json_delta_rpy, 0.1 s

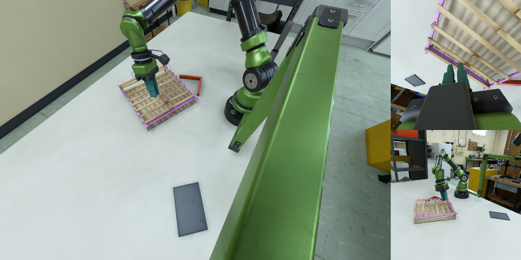R 355 183 123, -20 22 -95, 30 -91 -27, 11. Camera 12 444 528, 23 -41 -88, -87 -49 0

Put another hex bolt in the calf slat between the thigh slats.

{"arm": {"position": {"x": -7.0, "y": 12.9, "z": 0.1}, "rotation": {"roll": 0.3, "pitch": -1.2, "yaw": 6.6}}}
